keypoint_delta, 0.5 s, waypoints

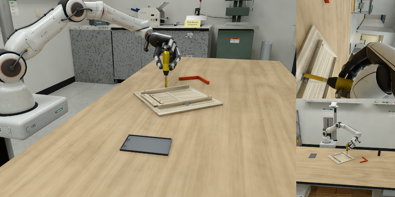R 84 269 1207, -6 59 -80, 100 -2 -9, 25, tips 22 44 176, 33 91 178, 10 90 178, -14 61 79, -32 60 72. Base. Camera 1167, 0 34 94, 100 1 0

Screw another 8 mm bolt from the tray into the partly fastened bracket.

R499507500515499500487500502t503534487i497483494m498482492r500500500l501500500 B500500500
